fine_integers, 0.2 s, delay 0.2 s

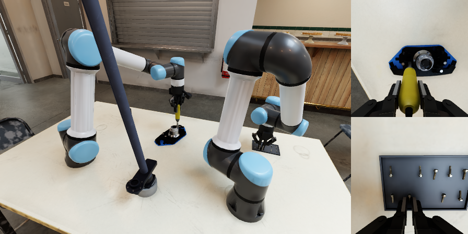R 467 -497 28, 0 0 -100, -2 -100 0, 8. L 471 14 184, 1 -2 -100, -94 34 -2, 29. Camera -506 -309 682, 83 28 -48, 33 -94 1
46661,-49734,2831,31411,-291,-49,802,47119,1351,18391,18019,-25730,291,2910

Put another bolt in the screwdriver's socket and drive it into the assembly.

46633,-49780,2815,31404,-159,-56,500,47096,1395,17891,18046,-25770,334,1960
